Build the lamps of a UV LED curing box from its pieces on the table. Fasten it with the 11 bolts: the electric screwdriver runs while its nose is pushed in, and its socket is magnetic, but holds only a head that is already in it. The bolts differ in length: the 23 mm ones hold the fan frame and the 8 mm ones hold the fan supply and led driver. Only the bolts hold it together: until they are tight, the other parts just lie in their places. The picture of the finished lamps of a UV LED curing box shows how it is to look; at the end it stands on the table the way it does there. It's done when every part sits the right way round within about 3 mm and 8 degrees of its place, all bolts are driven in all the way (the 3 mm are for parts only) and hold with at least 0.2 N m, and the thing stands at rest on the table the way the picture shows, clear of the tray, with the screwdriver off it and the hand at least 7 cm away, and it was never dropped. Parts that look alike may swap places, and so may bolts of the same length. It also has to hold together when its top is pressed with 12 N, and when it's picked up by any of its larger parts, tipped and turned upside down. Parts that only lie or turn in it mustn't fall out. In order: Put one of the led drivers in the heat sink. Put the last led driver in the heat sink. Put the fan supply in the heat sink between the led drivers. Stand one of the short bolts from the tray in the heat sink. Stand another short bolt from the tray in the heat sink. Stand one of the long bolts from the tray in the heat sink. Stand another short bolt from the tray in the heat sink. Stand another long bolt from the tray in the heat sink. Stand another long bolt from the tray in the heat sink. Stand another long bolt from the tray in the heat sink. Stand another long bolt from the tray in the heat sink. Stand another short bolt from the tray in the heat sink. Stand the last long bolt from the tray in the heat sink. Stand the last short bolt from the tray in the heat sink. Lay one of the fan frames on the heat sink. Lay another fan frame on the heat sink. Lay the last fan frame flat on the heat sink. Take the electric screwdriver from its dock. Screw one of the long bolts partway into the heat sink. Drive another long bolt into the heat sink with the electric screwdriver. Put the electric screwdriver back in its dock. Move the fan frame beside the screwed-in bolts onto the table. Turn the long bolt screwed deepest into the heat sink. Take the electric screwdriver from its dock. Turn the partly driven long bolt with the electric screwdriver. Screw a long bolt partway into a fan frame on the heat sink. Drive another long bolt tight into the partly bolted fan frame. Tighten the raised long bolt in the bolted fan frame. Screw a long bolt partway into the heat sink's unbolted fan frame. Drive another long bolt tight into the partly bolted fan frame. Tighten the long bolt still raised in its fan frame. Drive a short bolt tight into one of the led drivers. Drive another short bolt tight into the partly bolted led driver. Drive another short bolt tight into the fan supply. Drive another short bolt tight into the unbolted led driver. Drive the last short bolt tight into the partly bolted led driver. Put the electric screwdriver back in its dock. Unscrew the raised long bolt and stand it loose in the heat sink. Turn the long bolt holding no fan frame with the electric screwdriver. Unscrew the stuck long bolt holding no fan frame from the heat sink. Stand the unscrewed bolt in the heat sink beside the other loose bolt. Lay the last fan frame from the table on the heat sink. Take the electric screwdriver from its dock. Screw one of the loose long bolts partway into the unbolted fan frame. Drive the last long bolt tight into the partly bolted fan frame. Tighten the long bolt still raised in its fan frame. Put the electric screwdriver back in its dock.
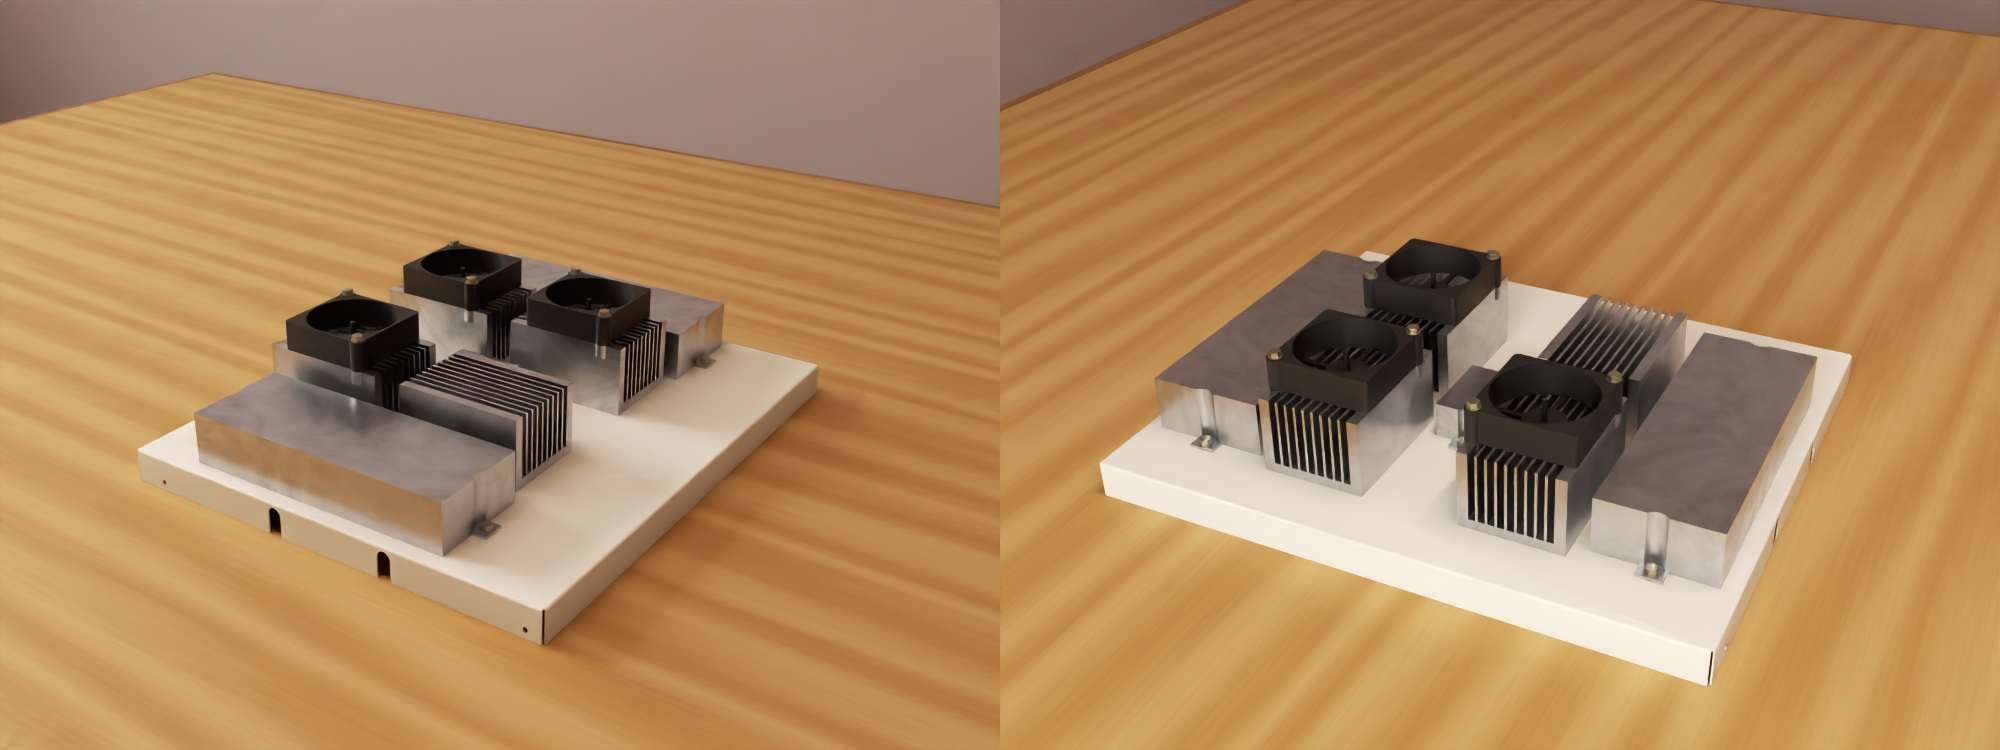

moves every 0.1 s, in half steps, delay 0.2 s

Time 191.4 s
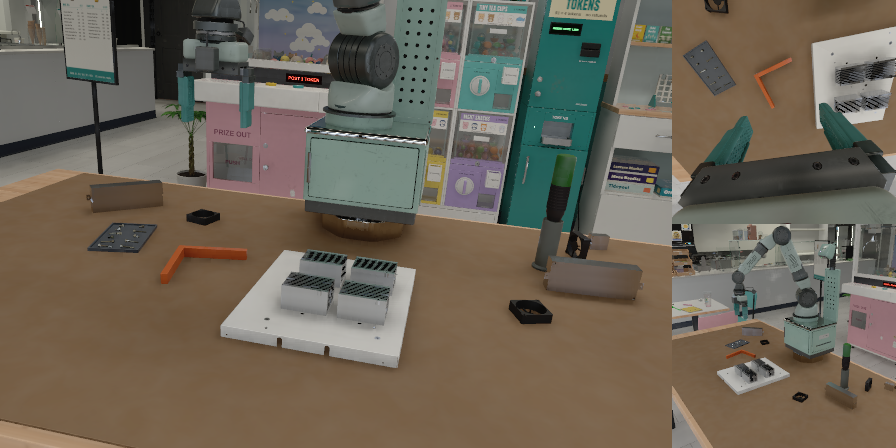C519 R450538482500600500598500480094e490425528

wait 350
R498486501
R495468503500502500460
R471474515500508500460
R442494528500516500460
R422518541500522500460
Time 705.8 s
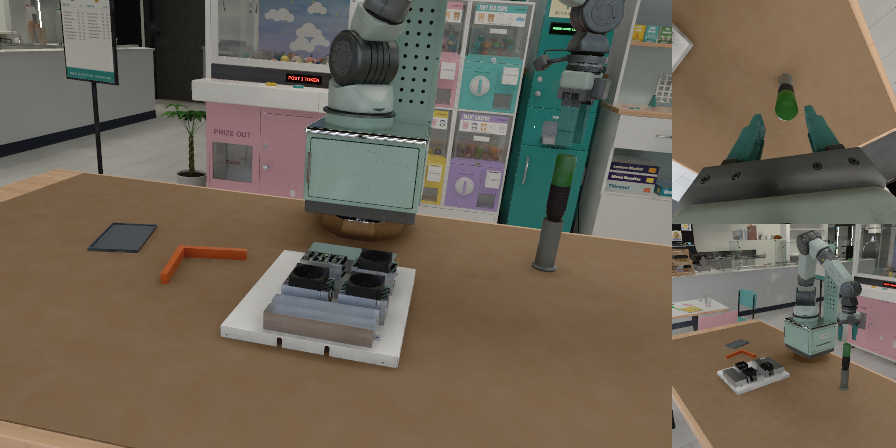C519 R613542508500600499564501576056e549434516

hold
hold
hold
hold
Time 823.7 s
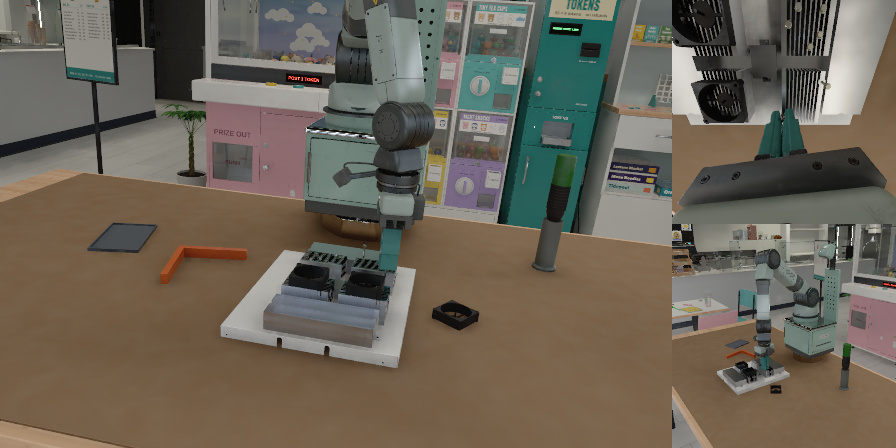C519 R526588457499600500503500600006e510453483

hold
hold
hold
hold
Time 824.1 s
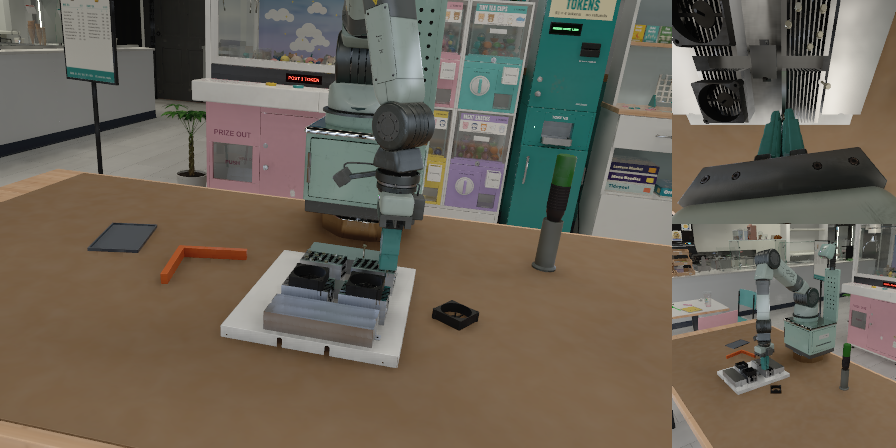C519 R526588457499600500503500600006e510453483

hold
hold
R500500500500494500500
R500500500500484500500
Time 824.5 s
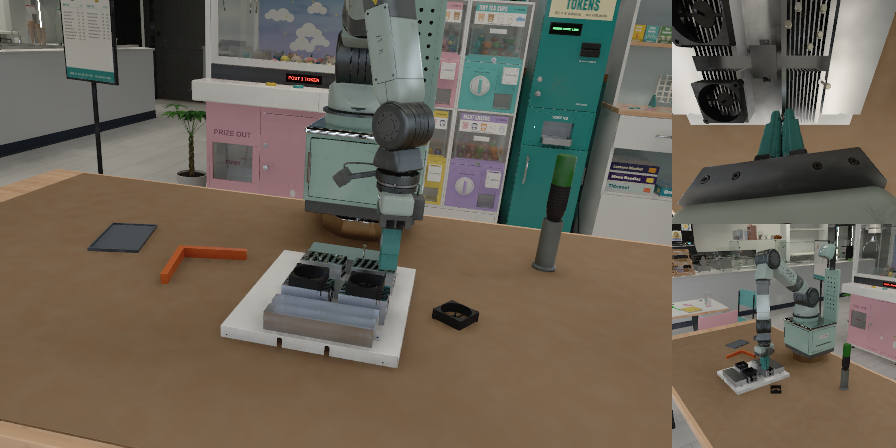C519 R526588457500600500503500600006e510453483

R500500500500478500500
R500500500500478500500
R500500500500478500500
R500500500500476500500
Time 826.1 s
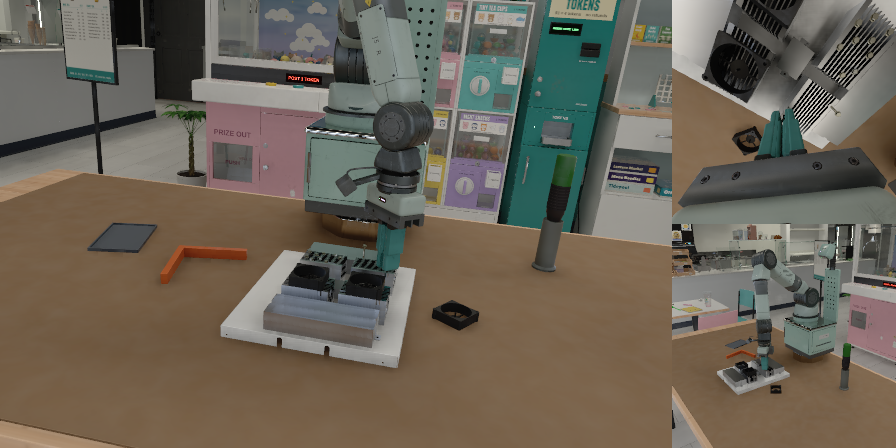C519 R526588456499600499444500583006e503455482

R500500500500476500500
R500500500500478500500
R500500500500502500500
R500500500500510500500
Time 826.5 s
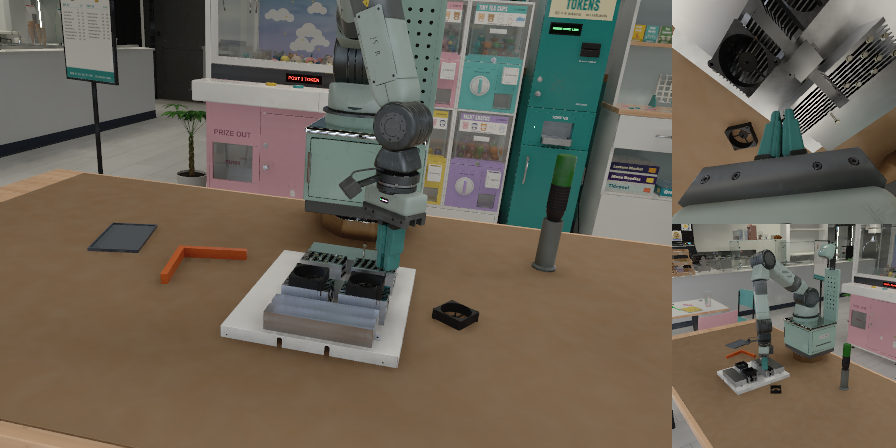C519 R526588456499600499431500573006e502455482

hold
hold
hold
R500500500500500500514
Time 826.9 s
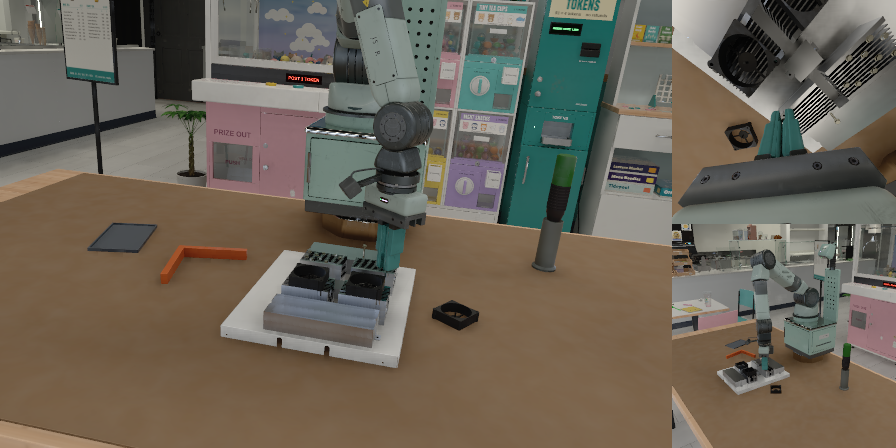C519 R526588456499600499435500576006e502455482

R500500500500500500507
hold
hold
hold
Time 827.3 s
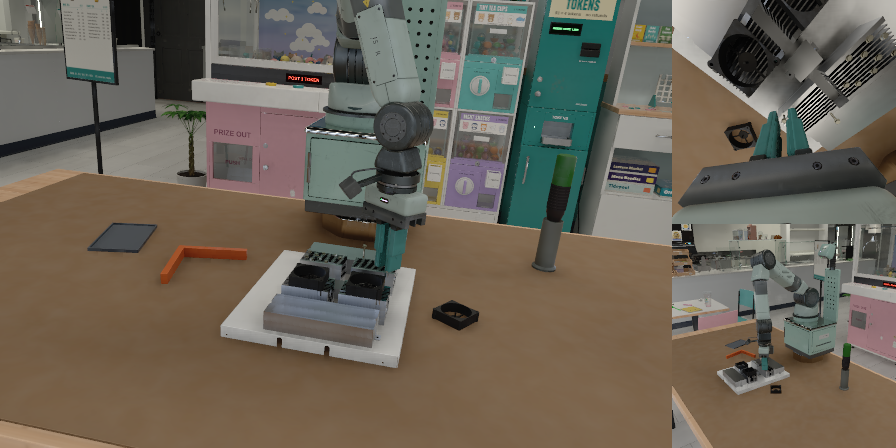C519 R526588456499600499435500576013e502455482

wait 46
R500500500500500500487
hold
hold
hold
hold
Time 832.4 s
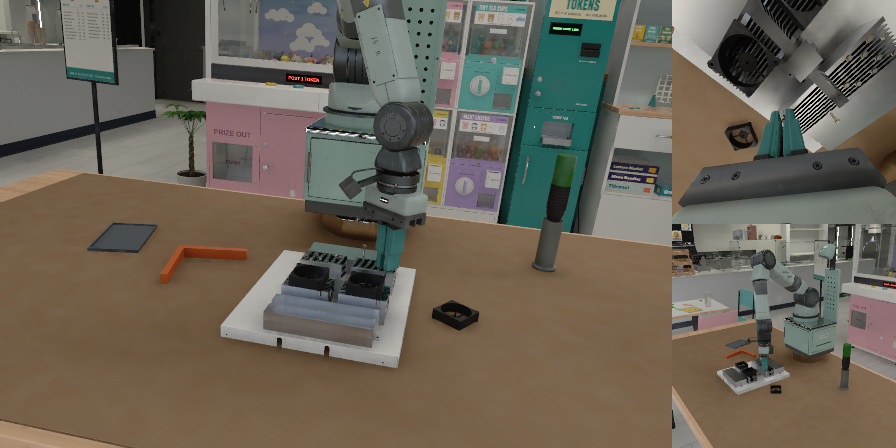C519 R526588456499600499435500576006e502455482

hold
hold
hold
hold
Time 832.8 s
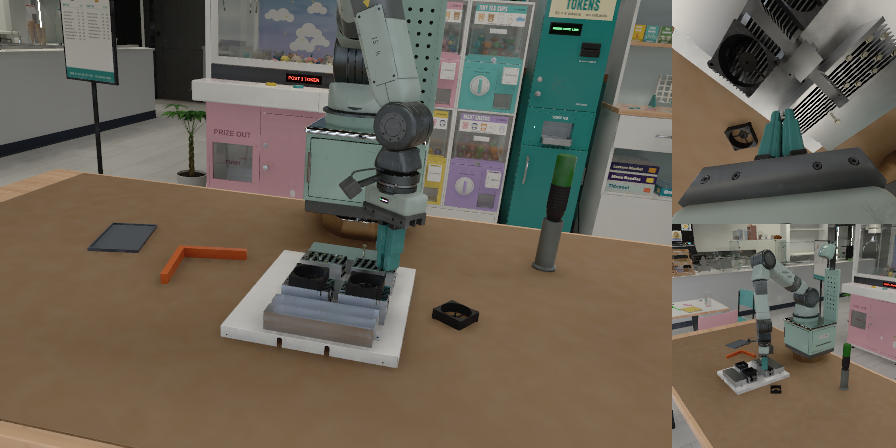C519 R526588456499600499435500576006e502455482

hold
hold
R500500500500488500500
R500500500500472500500
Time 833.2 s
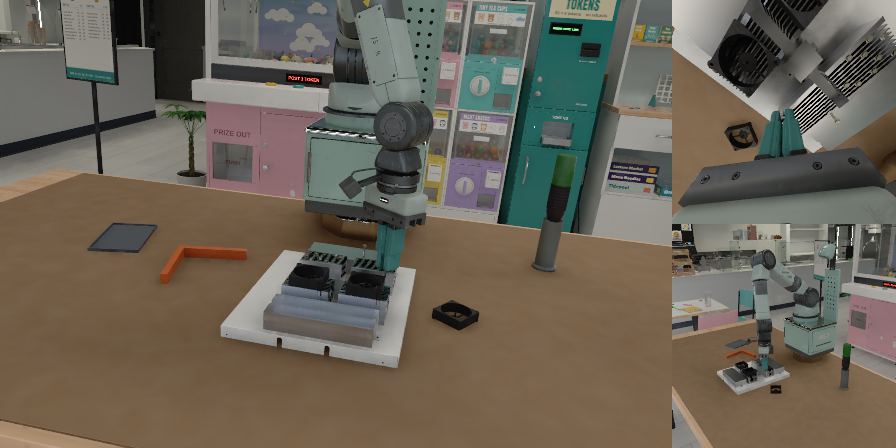C519 R526588456499600499435500576006e502455482

R500500500500462500500
R500500500500462500500
R500500500500462500500
R500502500500460500500
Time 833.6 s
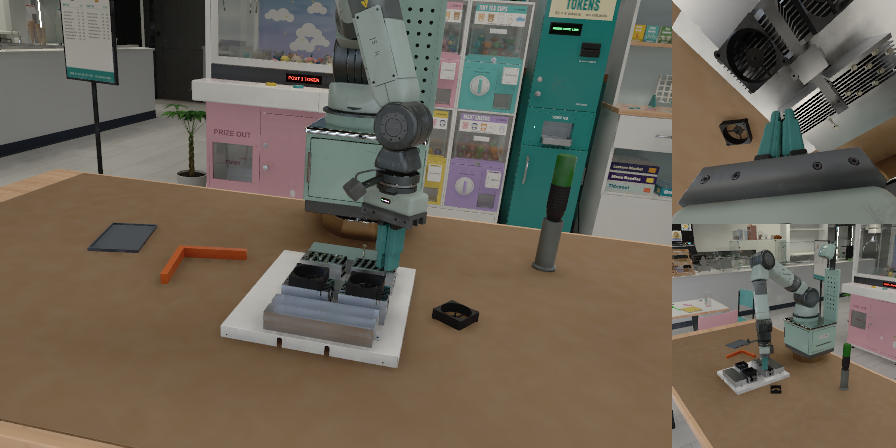C519 R526588456499600499421500561006e500456482

R500500500500460500500
R500500500500462500500
R500500500500462500500
R500500500500460500500
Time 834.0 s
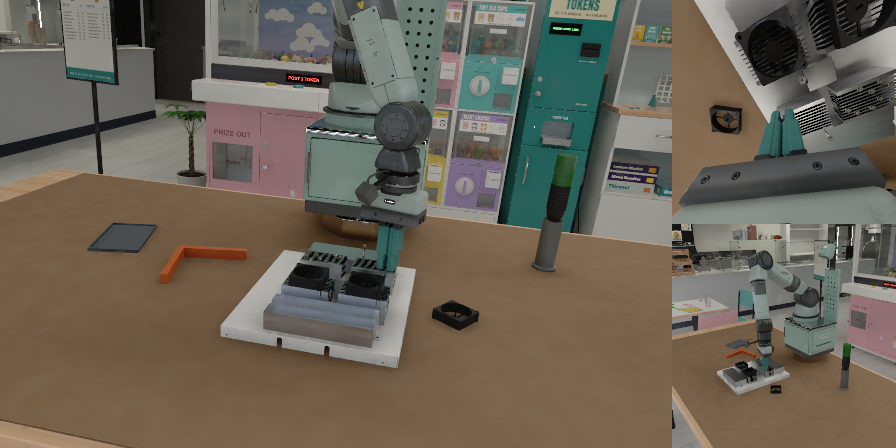C519 R526588456499600499407500537006e496457482

R500500500502460499500
R500500500502462499500
R500500500500462500500
R500500500500462500500
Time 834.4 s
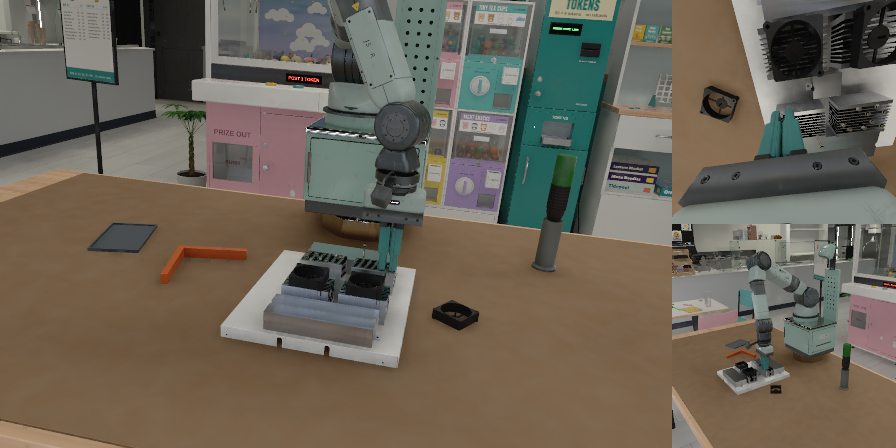C519 R526588456500600499401500510006e493459482

R500500500500460500500
R498500501500460500500
R498500501500460500500
R498500501500464500500
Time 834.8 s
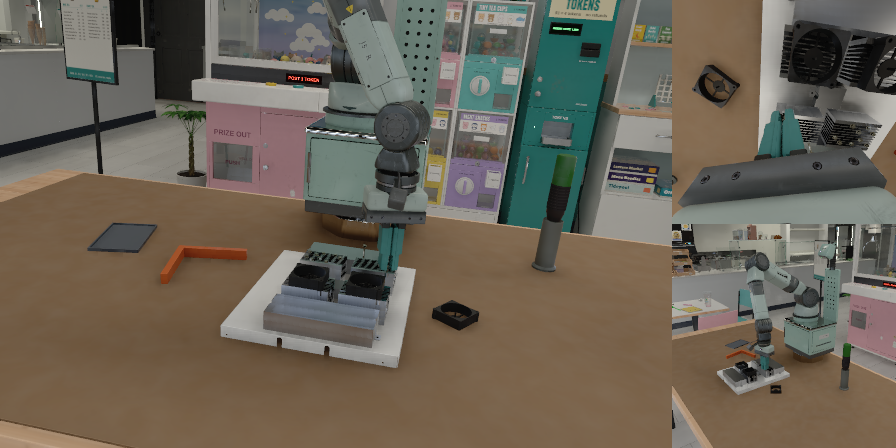C519 R526588456500600499402500482006e490460482

R498500501500474500500
hold
hold
hold
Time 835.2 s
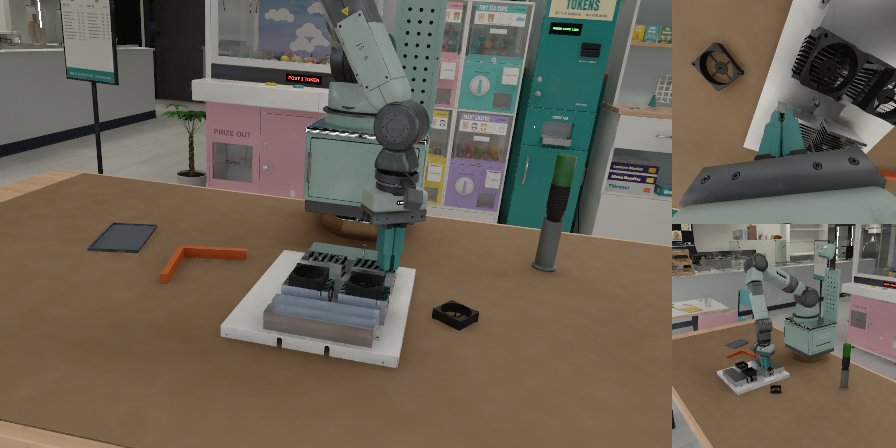C519 R526588456501600499408500461006e488461482

hold
hold
hold
hold
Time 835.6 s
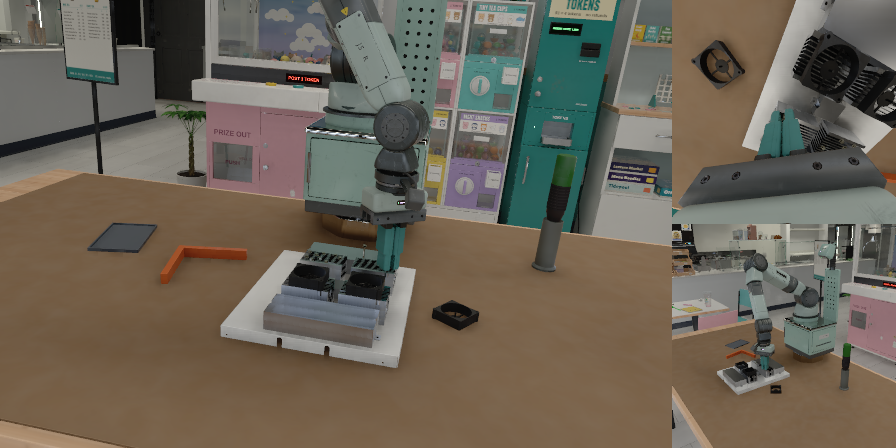C519 R526588456501600499408500461006e488461482

hold
hold
hold
hold
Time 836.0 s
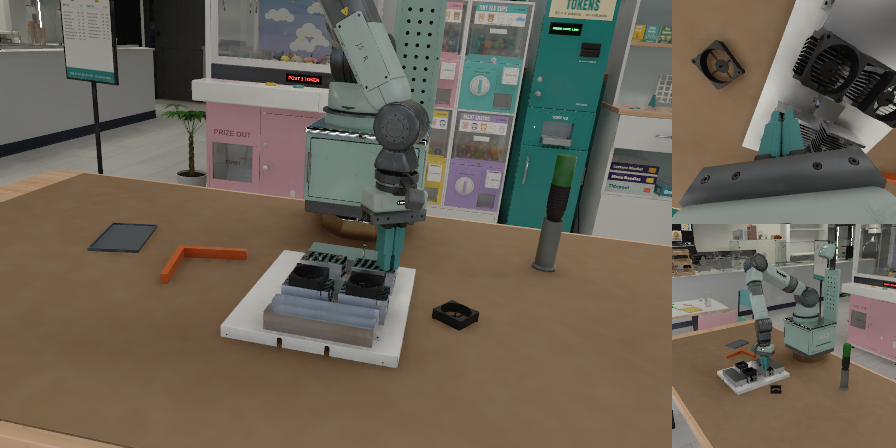C519 R526588456501600499408500461006e488461482

hold
hold
hold
hold
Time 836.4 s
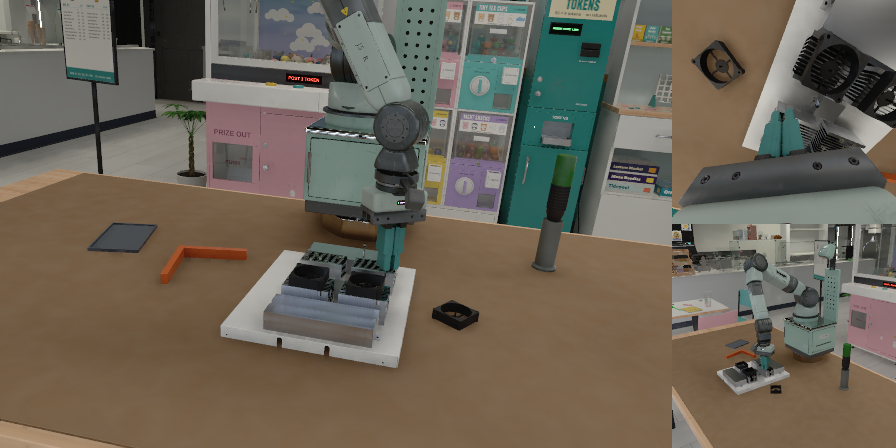C519 R526588456501600499408500461006e488461482

hold
hold
hold
hold
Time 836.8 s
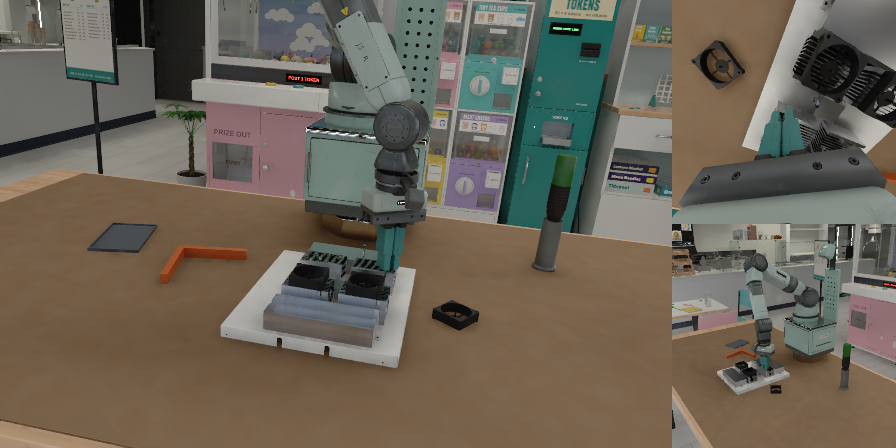C519 R526588456501600499408500461006e488461482

hold
hold
hold
hold
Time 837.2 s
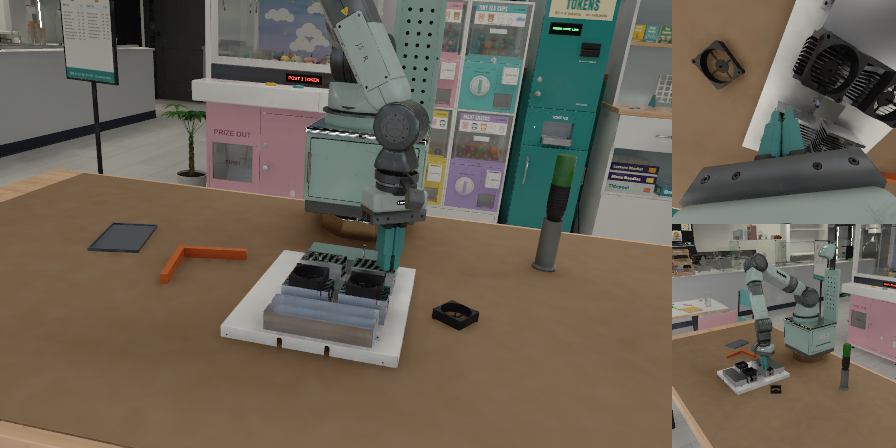C519 R526588456501600499408500461006e488461482

hold
hold
hold
hold
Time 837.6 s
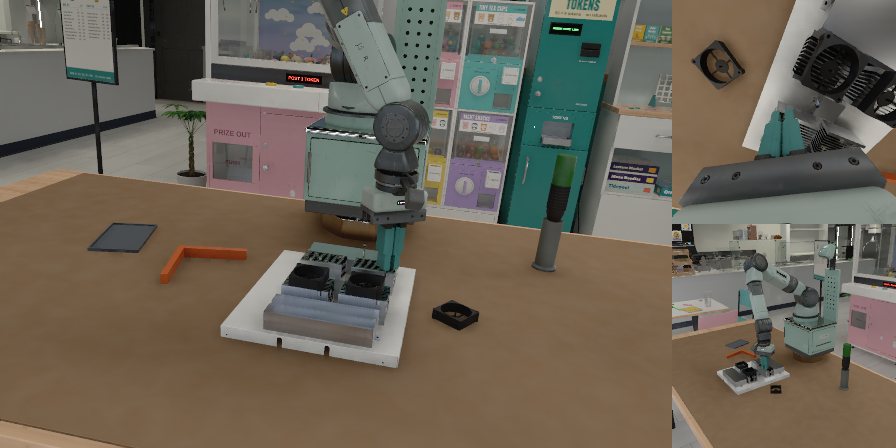C519 R526588456501600499408500461006e488461482

hold
hold
hold
hold
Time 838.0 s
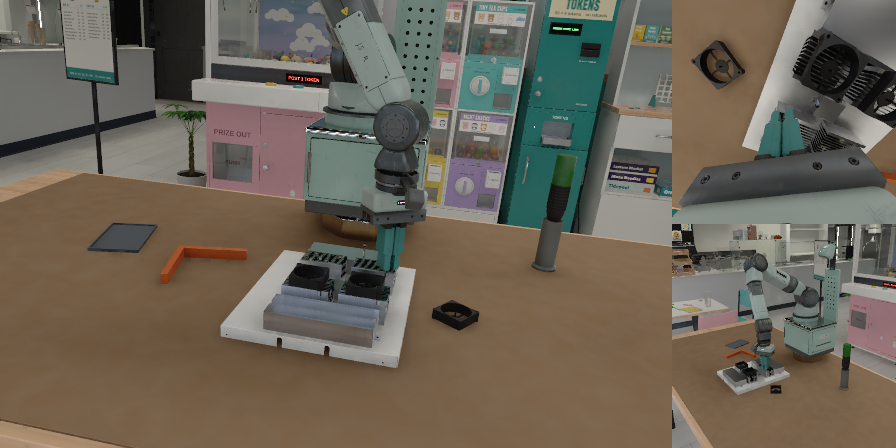C519 R526588456501600499408500461006e488461482

hold
hold
hold
hold
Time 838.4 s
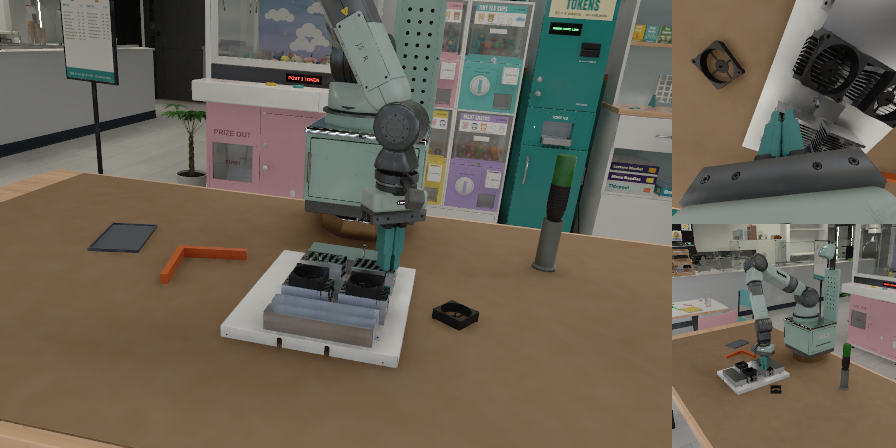C519 R526588456501600499408500461006e488461482

hold
hold
hold
hold
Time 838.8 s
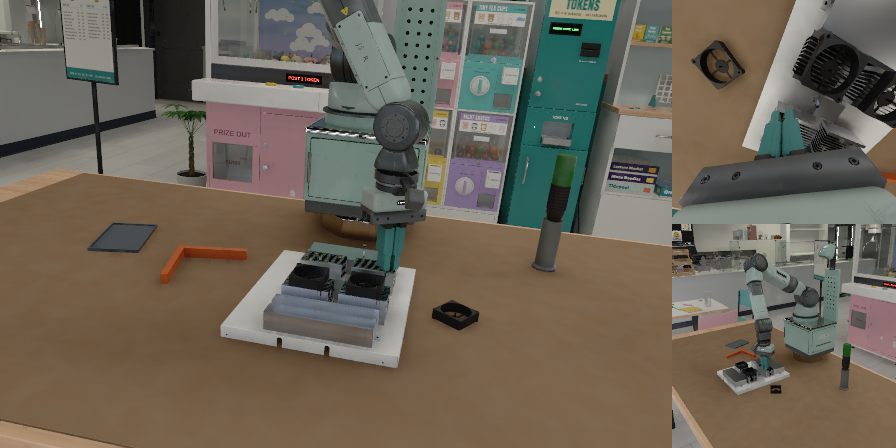C519 R526588456501600499408500461006e488461482

R500500500500500500514
R500500500500500500507
hold
R500500500
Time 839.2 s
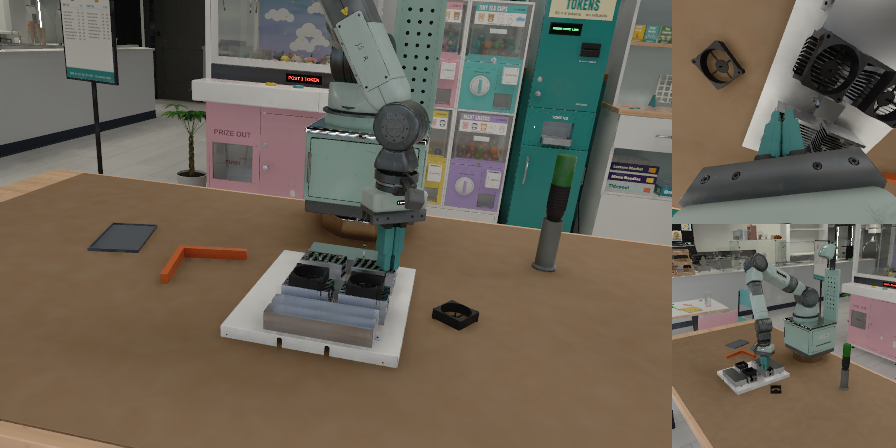C519 R526588456501600499408500461010e488461482

hold
hold
R500500500500504500500
R500500500500530500500
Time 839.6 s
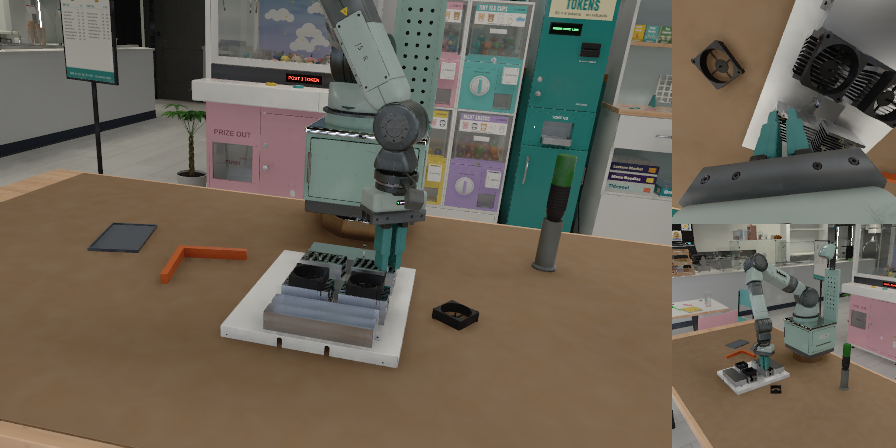C519 R526588457501600499408500461013e488461482

R500500500501562502500
R500498500500582500500
R500498500500586500500
R500500500500586500500
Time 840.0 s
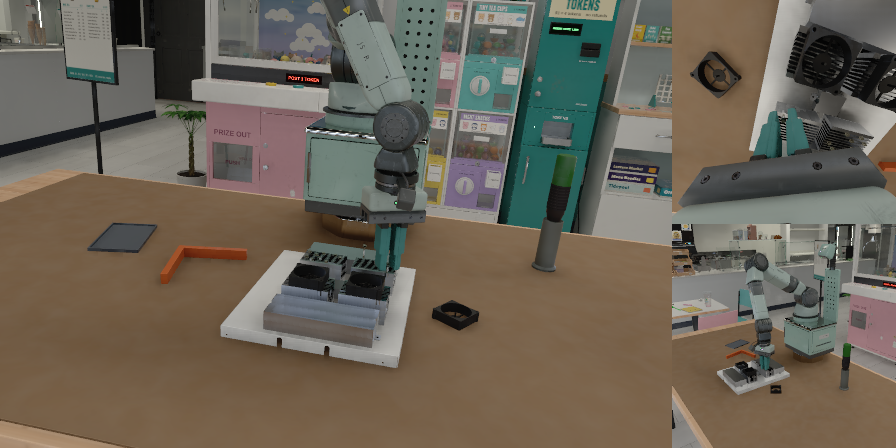C519 R526588457500600500401500489013e492459482

R502500499500584500500
R502498499500586500500
R500498500500586500500
R499498498500584500500
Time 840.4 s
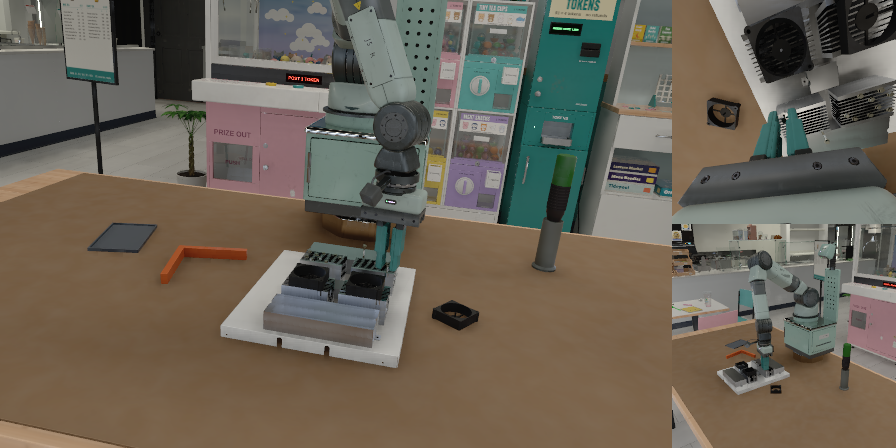C519 R526587456500600499412500548013e499456482

R500498500500584500500
R500498500500584500500
R500498500501584502500
R500498500500584500500
